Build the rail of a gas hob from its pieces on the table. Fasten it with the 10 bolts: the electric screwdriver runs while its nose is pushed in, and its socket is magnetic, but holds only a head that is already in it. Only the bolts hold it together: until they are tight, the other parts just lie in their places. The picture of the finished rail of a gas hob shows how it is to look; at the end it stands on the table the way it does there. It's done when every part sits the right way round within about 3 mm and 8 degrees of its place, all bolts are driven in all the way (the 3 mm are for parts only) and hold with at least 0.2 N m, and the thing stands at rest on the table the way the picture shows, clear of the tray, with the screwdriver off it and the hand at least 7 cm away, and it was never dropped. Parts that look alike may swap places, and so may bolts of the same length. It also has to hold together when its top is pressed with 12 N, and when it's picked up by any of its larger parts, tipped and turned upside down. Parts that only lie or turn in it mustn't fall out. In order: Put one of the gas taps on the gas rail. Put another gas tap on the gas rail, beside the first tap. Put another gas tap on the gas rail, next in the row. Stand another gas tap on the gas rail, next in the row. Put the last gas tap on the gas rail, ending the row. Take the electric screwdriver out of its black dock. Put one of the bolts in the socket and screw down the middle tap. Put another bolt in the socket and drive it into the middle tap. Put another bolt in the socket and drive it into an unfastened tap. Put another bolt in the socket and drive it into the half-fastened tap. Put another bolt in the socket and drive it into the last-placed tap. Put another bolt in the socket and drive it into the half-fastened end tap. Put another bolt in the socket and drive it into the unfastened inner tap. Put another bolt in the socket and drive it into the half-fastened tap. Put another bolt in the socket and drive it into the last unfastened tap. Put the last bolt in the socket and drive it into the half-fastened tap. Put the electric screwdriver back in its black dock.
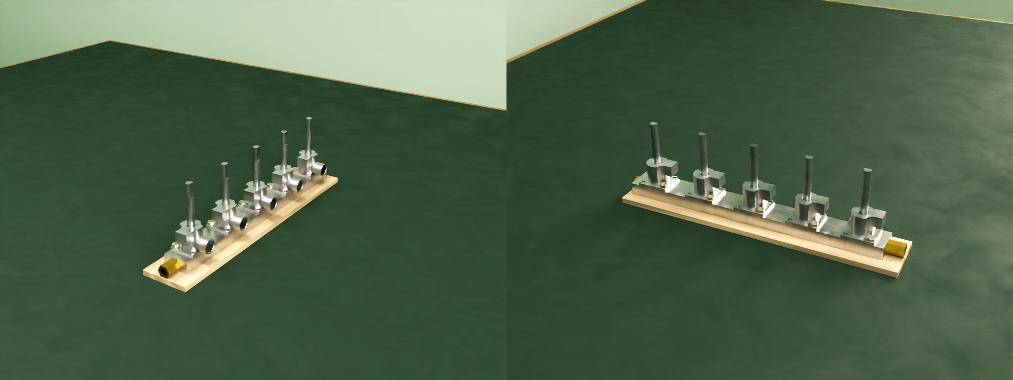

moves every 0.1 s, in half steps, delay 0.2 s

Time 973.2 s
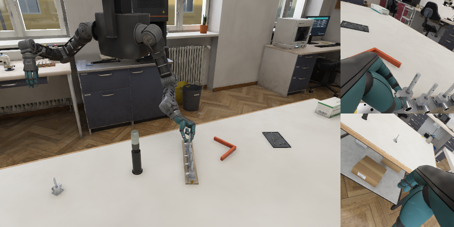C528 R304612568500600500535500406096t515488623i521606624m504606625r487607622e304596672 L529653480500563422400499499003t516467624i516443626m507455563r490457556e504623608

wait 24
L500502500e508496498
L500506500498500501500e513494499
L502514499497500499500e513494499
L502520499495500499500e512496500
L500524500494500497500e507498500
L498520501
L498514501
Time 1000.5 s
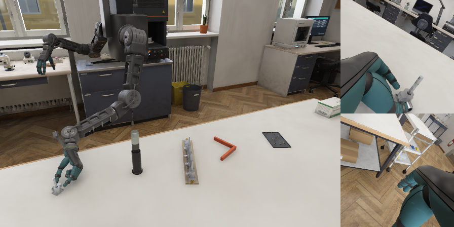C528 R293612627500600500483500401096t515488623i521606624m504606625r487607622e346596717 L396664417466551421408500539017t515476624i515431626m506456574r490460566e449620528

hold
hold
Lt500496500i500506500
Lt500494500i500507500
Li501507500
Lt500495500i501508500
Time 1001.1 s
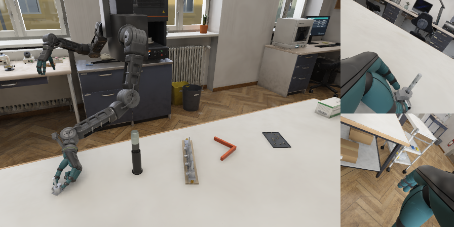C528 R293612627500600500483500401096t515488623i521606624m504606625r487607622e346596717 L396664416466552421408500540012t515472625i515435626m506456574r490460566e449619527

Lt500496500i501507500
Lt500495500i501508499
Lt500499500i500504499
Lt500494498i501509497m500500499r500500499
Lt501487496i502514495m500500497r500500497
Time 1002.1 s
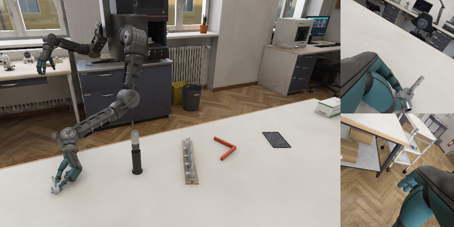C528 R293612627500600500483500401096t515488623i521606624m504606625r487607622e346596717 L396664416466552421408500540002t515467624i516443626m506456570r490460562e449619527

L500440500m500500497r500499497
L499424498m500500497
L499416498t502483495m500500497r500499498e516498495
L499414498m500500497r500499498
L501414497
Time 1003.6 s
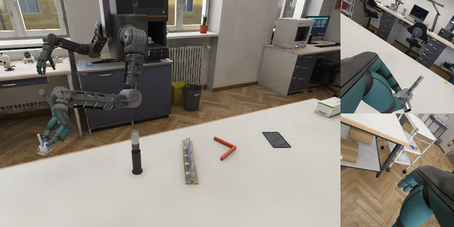C528 R293612627500600500483500401096t515488623i521606624m504606625r487607622e346596717 L396614416466552421408500540003t515467624i516444626m506455563r490457556e452617523

hold
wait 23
Lt504482494
B500499501
B499494508
B498486520
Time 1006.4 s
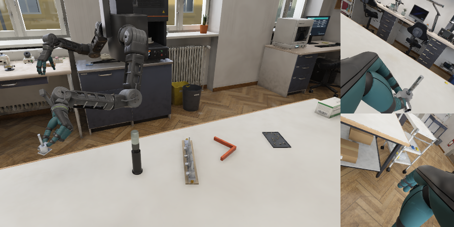C528 R293612627500600500483500401096t515488623i521606624m504606625r487607622e346596717 L396614416466552421408500539003t516467624i516444626m506455563r490457556e452617523

Lt502482494 B496477533
B493468544
B490460554
B487454563
B484450569
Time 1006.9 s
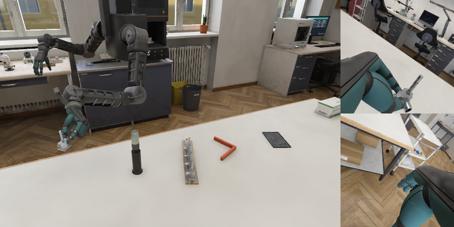C528 R288612621500600500496500400096t515488623i521606624m504606625r487607622e329596717 L418614426477552417404500527003t516467624i516444626m506455563r490457556e459617540

B480448574
L500500500 B476447577
B473447578
B471450576
B470455572
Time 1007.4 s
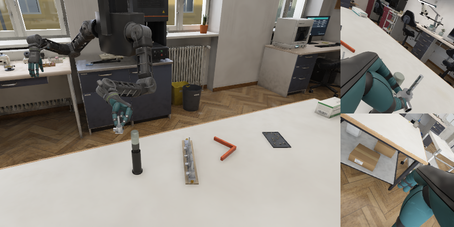C528 R284612612500600500524500403096t515488623i521606624m504606625r487607622e297596715 L463614459500552414400500500003t516467624i516444626m506455563r490457556e471617580

B470461566
B472467558
B476474549
B480481539
B486487527
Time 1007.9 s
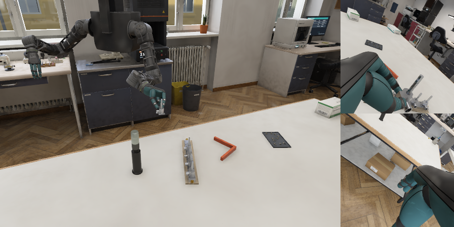C528 R289612607500600500546500411096t515488623i521606624m504606625r487607622e277596710 L498615500520552417403500476003t516467624i516444626m506455563r490457556e478617619

B493493514
hold
L500498496
hold
hold
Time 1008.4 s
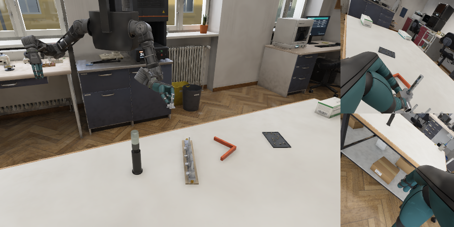C528 R291612605500600500550500414096t515488623i521606624m504606625r487607622e274596708 L506614509525552418404500471003t516467624i516444626m506455563r490457556e479617628

hold
hold
hold
hold
hold
hold
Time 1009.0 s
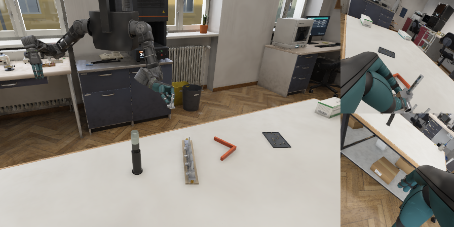C528 R291612605500600500550500414096t515488623i521606624m504606625r487607622e274596708 L506614510525552418404500471003t516467624i516444626m506455563r490457556e479617628

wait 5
L502502499
L507512496500502500500
L515526489498506501500
L529544483498510501500
L544562479497514499500
L551574477497518499500
L556578477496518500500e537492511
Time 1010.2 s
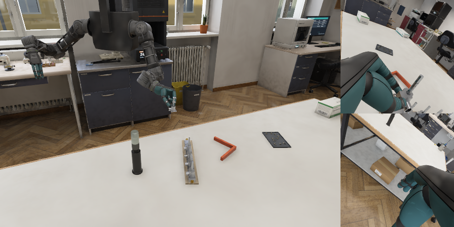C528 R291612605500600500550500414096t515488623i521606624m504606625r487607622e274596708 L511624506519551416403500478003t516467624i516444626m506455563r490457556e482617630

L556582477497518502500
L554584473497520502500
L547580470496518500500
L541570472496516500500
L531552478498512501500t501482494
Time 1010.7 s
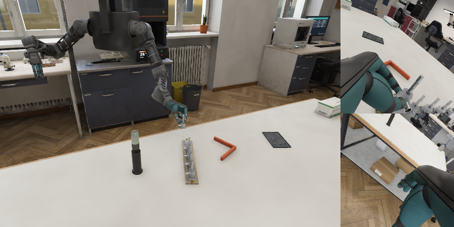C528 R291612605500600500550500414096t515488623i521606624m504606625r487607622e274596708 L524643500505548413400499493003t516467624i516444626m506455563r490457556e489614629

L520536486500508500500
L509518495
L502506499t502482494
hold
hold
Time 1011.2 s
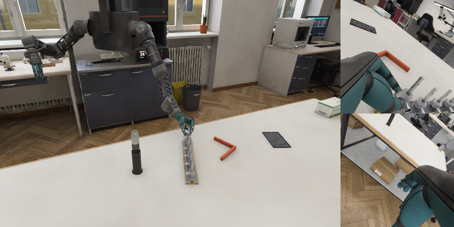C528 R291612605500600500550500414096t515488623i521606624m504606625r487607622e274596708 L530654496498547412400499501003t515467624i516444626m506455563r490457556e489612624

hold
Lt503482494
L500500500
hold
hold
hold
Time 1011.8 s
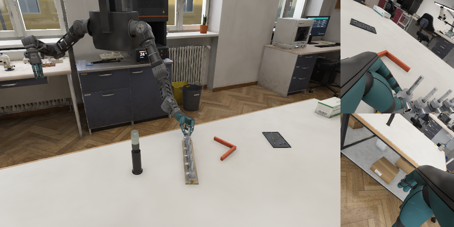C528 R291612605500600500550500414096t515488623i521606624m504606625r487607622e274596708 L530654496499547412400499501003t515467624i516444626m506455563r490457556e489612624

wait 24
L500502500
L498508501499502498500
L497514499i503517493
L496520498497502499500
L496518498497500499500
L497514499499500498500
L499510498
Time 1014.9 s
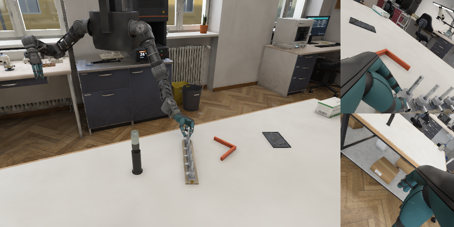C528 R291612605500600500550500414096t515488623i521606624m504606625r487607622e274596708 L529657495498546411400499502003t515467624i516444626m506455563r490457556e487612623

L501508497
L501504497
L500504500
hold
hold
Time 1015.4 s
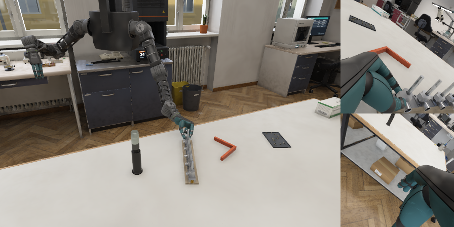C528 R291612605500600500550500414096t515488623i521606624m504606625r487607622e274596708 L529659495498546411400500502003t515467624i516444626m506455563r490457556e487611622

Lt502481493
hold
hold
Lt502482494i503518493
hold
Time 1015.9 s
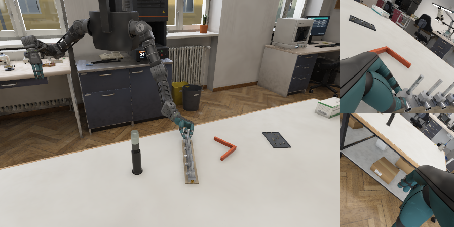C528 R291612605500600500550500414096t515488623i521606624m504606625r487607622e274596708 L529660495498546411400500502003t516466624i516443626m506455563r490457556e487611622

hold
hold
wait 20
Lt502487496i503514495
Lt501495499i501505499
Lt500501500i500499500
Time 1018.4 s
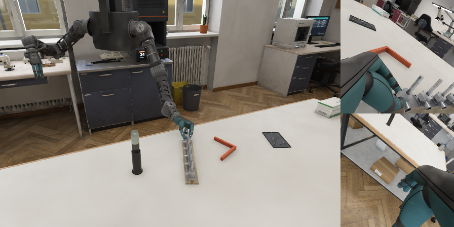C528 R291612605500600500550500414096t515488623i521606624m504606625r487607622e274596708 L529660495498546411400500502003t515467624i516443626m506455563r490457556e486611622

Lt500503500i499497500
Lt500505500i499495500
Lt500509500i499489499m500502503r500502504
Lt500505500i499492499m500501506r500501505
Lt500502500i500496499r500500506
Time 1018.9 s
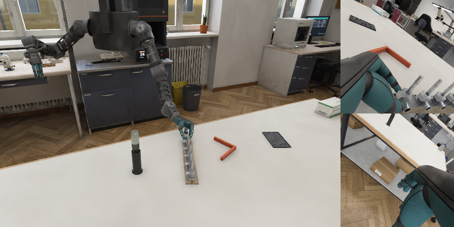C528 R291612605500600500550500414096t515488623i521606624m504606625r487607622e274596708 L529660495498546411400500502012t515472624i515437626m506455563r490458556e486611622

Lt500499500m500500506r500501506
Lm500500502
Lm500500502r500501503
Lm500500502r500500502
hold
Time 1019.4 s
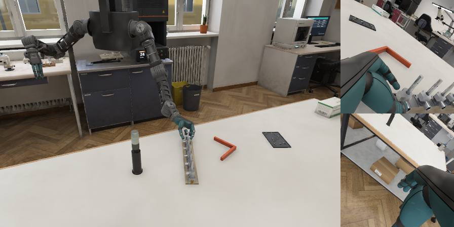C528 R291612605500600500550500414096t515488623i521606624m504606625r487607622e274596708 L529660495498546411400500502015t515474624i515432625m506456572r490459566e486611622

Lm500500502
Lm500500502
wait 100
Rt504502501i500499500
Rt531522502i500492500m500496499r500498500
Rt555554490i501482493m500490496r500489498
Rt552580470i502481486m501485492r500479492
Rt520585456i502486483m501483487r499479488
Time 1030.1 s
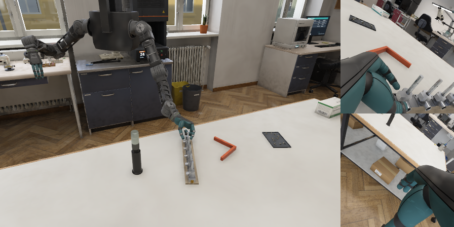C528 R291612605500600500550500414057t560522621i522590621m504598623r488599621e274596708 L529660495498546411400500502015t515474624i515432625m506457574r490459566e486611622

Rt496557466i501496489r499486488
Rt488529481
Rt491509495i500499497r500497496
hold
Rt498501500
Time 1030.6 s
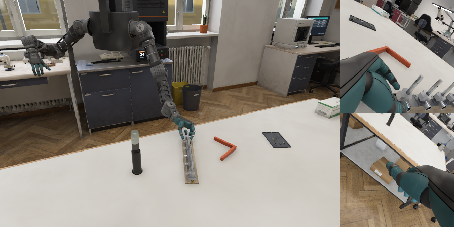C528 R291612605500600500550500414000t566594580i523582607m505584611r487579607e274596708 L529660495498546411400500502015t515474624i515432625m506457574r490459566e486611622

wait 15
L500496504
L500492512
L501484522e520510535
L501472534
L494458538505502497500
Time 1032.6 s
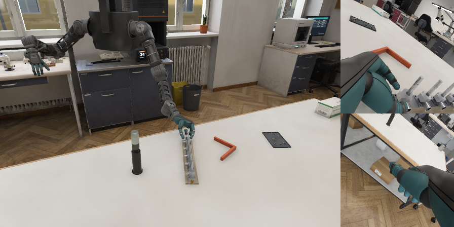C528 R291612605500600500550500414000t564595580i523580605m505584611r487578606e274596708 L529658497498546411400500502015t515474624i515432625m506457574r490459566e488613626

L484452537511506496500
L471452526523512491500
L456458516532520488500e551476521
L446466510538528485500
L440470512540534486500
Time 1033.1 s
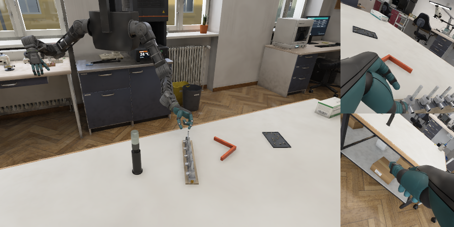C528 R291612605500600500550500414000t564595580i523580605m505584611r487578606e274596708 L524648506496557418400504508015t515474624i515432625m506457574r490459566e499612638

L434474517539538487500
L430474522535542489500e553456500
L429476525533544490500
L429474525529546490500
L429472525525548490500
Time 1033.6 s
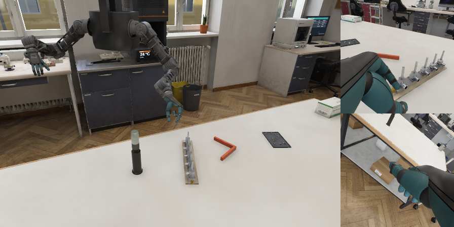C528 R291612605500600500550500414000t564595580i523580605m505584611r487578606e274596708 L506641512482582446410508543015t515474624i515432625m506457574r490459566e512602638

L431472528524550489500e542448492
L430470531521552488500
L431468533517552490500
L432470535513552490500
L438470536512554489500
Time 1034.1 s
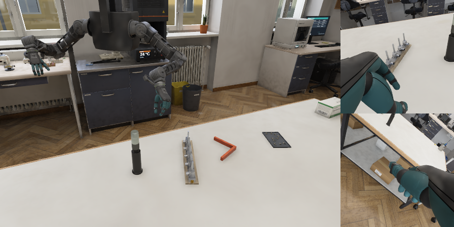C528 R291612605500600500550500414000t564595580i523580605m505584611r487578606e274596708 L486634521473593475439503579015t515474624i515432625m506457574r490459566e522590636

L442472540510554490500
L445472541507554489500
L447470544506554490500
L448468546504554491500e521444497
L451470547499554491500
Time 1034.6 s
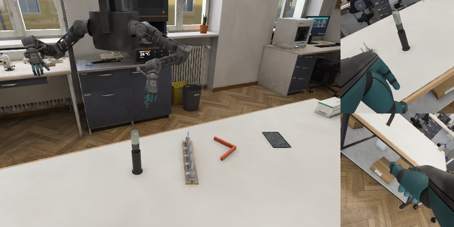C528 R291612605500600500550500414000t564595580i523580605m505584611r487578606e274596708 L469626534478598499489499599015t515474624i515432625m506457574r490459566e528578635

L455472547498554489500
L459470549498552489500
L464468549497552490500
L467470547495554491500e513444502
L470474545492554491500e507476505
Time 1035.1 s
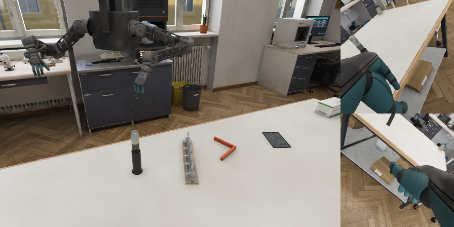C528 R291612605500600500550500414000t564595580i523580605m505584611r487578606e274596708 L458619547489599506533499594015t515474624i515432625m506457574r490459566e532563635

L474478543492550491500
L478480543493546492500
L484480532494536494500
L488490523495524496500
L491494512499512498500
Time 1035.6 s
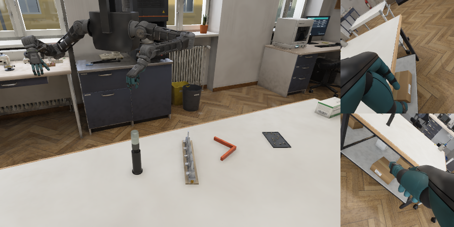C528 R291612605500600500550500414000t564595580i523580605m505584611r487578606e274596708 L451612559499600501573500568015t515474624i515432625m506457574r490459566e534561637

L498498504500504500500
hold
L500502500
hold
hold
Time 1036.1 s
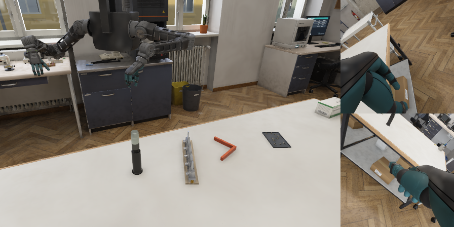C528 R291612605500600500550500414000t564595580i523580605m505584611r487578606e274596708 L450612560500600500577500564015t515474624i515432625m506457574r490459566e534561637

hold
hold
R500492500e501488502 L500492500e499488498
R500476500e501474502 L500476500e499472498
R500464500e501460502 L500462500e499460498
R500460500e501458502 L500460500e500456500
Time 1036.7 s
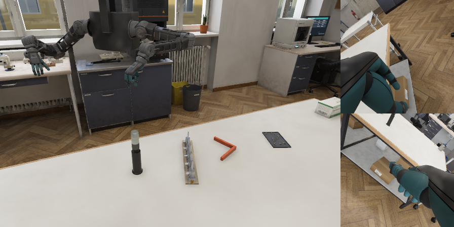C528 R291609605500600500550500414000t564595580i523580605m505584611r487578606e274593708 L450609560500600500577500564015t515474624i515432625m506457574r490459566e534558637

R500464500e500462500 L500464500e499462498
R500478500 L500478500
R500492500
hold
hold
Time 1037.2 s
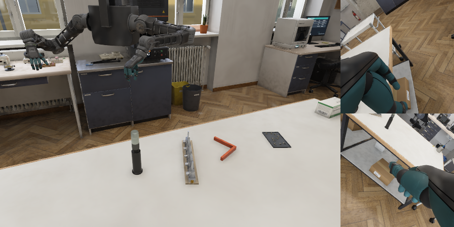C528 R291602605500600500550500414000t564595580i523580605m505584611r487578606e274586708 L450602560500600500577500564015t515474624i515432625m506457574r490459566e534551637

hold
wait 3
B501502501
B505504505
B510507509
B514512514
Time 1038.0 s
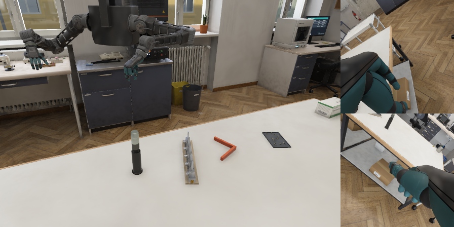C528 R292602605500600500550500414000t564595580i523580605m505584611r487578606e274586706 L450602560500600500577500564015t515474624i515432625m506457574r490459566e535551637

B519516518
B524519522
B529522526
B534524530
B538527534
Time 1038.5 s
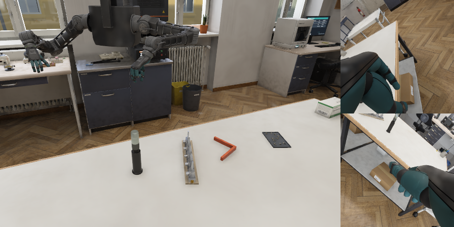C528 R302602587500600500556500417000t564595580i523580605m505584611r487578606e279586684 L463602552500600500573500569015t515474624i515432625m506457574r490459566e544551634

B542529537
B547530540
B552530542
B556530544
B560531546
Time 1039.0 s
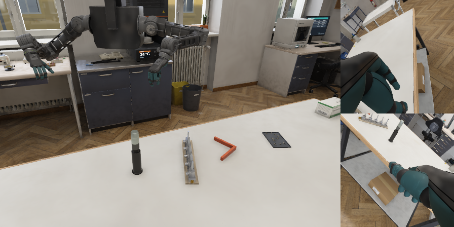C528 R330602544500600500568500427000t564595580i523580605m505584611r487578606e290586640 L494602535500600500561500579015t515474624i515432625m506457574r490459566e560551628

B563530548
B566528550
B568526550
B570523550
B571521550
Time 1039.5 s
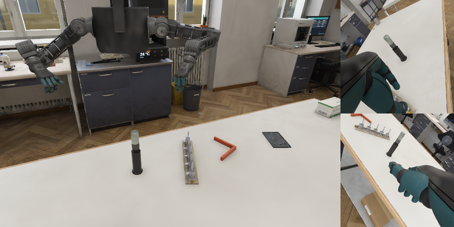C528 R362602500500600500579500439000t564595580i523580605m505584611r487578606e309586582 L525602517500600500548500588015t515474624i515432625m506457574r490459566e576551619

L500500500 B571519551
B570515550
B568512548
B566509546
B563506544
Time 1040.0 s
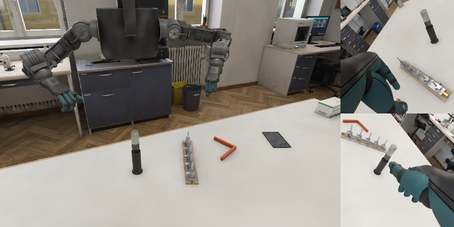C528 R405602448500600500590500456000t564595580i523580605m505584611r487578606e333586524 L562602499500600500529500596015t515474624i515432625m506457574r490459566e589552610

B559504542
B555502539
B551500537
B546499533
B541498530
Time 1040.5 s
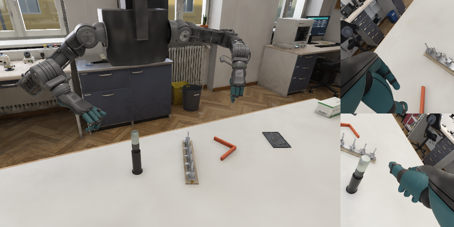C528 R435602417500600500595500469000t564595580i523580605m505584611r487578606e356586478 L583602489500600500515500599015t515474624i515432625m506457574r490459566e595552602

B535497526
B530497522
B524497518
B518498513
B512499509
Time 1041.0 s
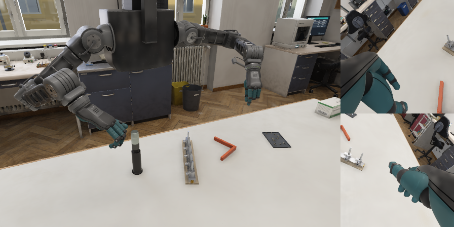C528 R458602396500600500598500479000t564595580i523580605m505584611r487578606e370586452 L598602483500600500504500600015t515474624i515432625m506457574r490459566e597551598

hold
hold
hold
hold
hold
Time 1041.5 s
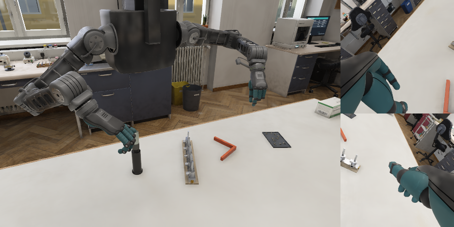C528 R461602393500600500598500481000t564595580i523580605m505584611r487578606e373586448 L600602483500600500503500600015t515474624i515432625m506457574r490459566e597551597

hold
hold
hold
hold
hold
hold
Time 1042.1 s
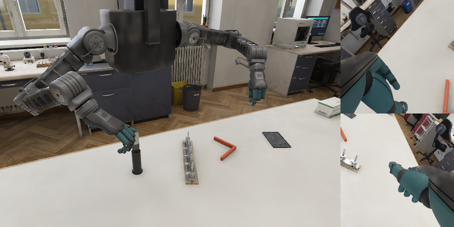C528 R462602393500600500598500481000t564595580i523580605m505584611r487578606e373586447 L600602483500600500503500600015t515474624i515432625m506457574r490459566e597551597

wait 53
R501500502
R504500502
R506500506501496497500
R510498510503494494500e498500501
R515498514504492491500
R518496520503490489500e498498501
R523494524505488488500e497496502
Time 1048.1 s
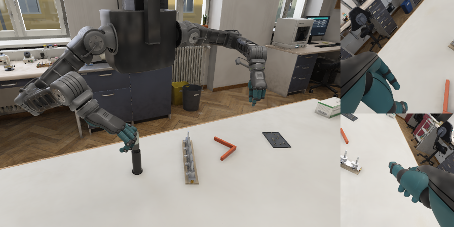C528 R464602395503600501599497484000t564595580i523580605m505584611r487578606e373587448 L600602483500600500503500600015t515474624i515432625m506457574r490459566e597551597

R525494527505486485500e497496502
R528492532508484482500e497500502
R531488538509482479500e497500502
R534484538509482476500e498498504
R535480540510484473500e496498505
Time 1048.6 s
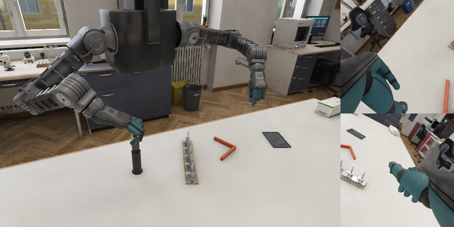C528 R471600403516598508599484496000t564595580i523580605m505584611r487578606e372586448 L600602483500600500503500600015t515474624i515432625m506457574r490459566e597551597

R534478543511484471500e496500505
R533472545514484469500e496500505
R534466543515486466500e496498505
R534462538514490464500e496498505
R530458536516492463500e494500506
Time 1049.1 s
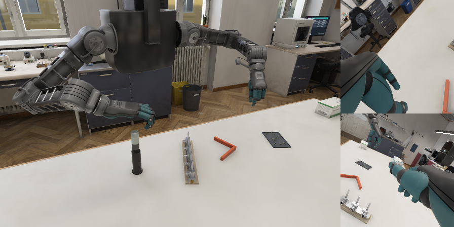C528 R481593414539590521591459508000t564595580i523580605m505584611r487578606e371585449 L600602483500600500503500600015t515474624i515432625m506457574r490459566e597551597

R527454531519494461500e496498505
R525450523519498461500e496498505
R523448512520504463500e495498503
R520448502521508465500e495498503
R516448491521512465500e493496504
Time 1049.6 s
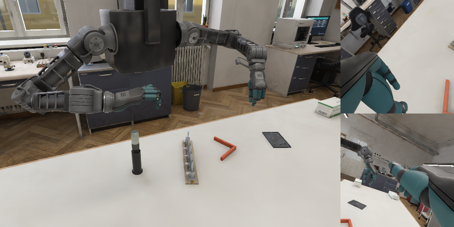C528 R490580423565567536570429503000t564595580i523580605m505584611r487578606e369585450 L600602483500600500503500600015t515474624i515432625m506457574r490459566e597551597

R511450480522516466500e493494504
R508456465524522470500e493496504
R506464455524526474500e495496503
R503474445525530479500e495494503
R499484438525532483500e494492501
